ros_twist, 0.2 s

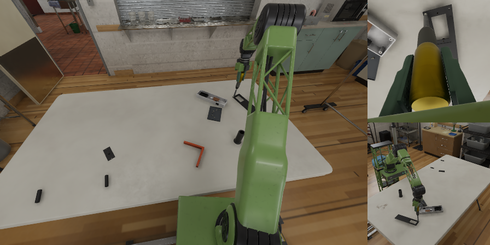R 986 -204 169, -12 -6 -99, 44 -90 0, 34. Base. Head 2 48. Camera 19 197 747, 67 2 -74, 3 -100 0

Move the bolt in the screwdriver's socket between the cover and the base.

twist: {linear: {x: 0.000, y: 0.003, z: -0.001}, angular: {x: 0.01, y: 0.01, z: -0.74}}
gripper: {position: 0.000}
cmd_vel: {linear: {x: 0.000, y: 0.000}, angular: {z: 0.00}}
head: {pan: 0.00, tilt: 0.00}
